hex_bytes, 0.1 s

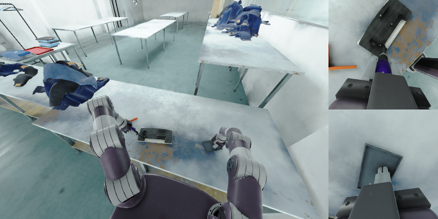R 435 891 433, 0 100 0, 65 0 -76, 2. L -245 757 495, 44 89 9, 33 -7 -94, 37. Base. Camera 906, 0 71 70, 100 0 0

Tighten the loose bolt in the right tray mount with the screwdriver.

7FC8037BE800800800FFF8238027AE8067E4801FFF800800800
